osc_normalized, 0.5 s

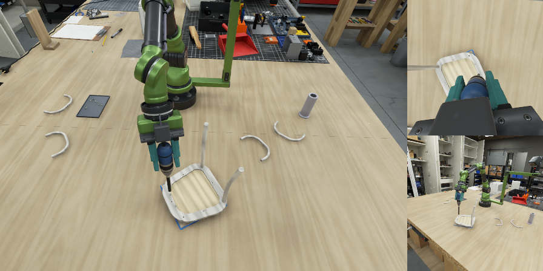R 518 29 211, 36 10 -93, 27 -96 1, 39. Camera 835 110 656, -68 1 -73, -2 100 3

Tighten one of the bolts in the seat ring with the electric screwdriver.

[0.016, -0.019, -0.053, 0.001, 0.005, -0.014, 0.38]
